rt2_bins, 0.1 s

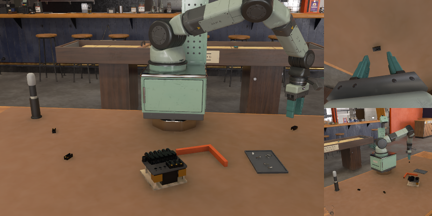R 19 490 70, 0 0 -100, 71 -71 0, 50. Camera 1282 79 502, -94 -10 -32, -10 99 0

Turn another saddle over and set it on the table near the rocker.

0 129 129 126 128 128 128 145
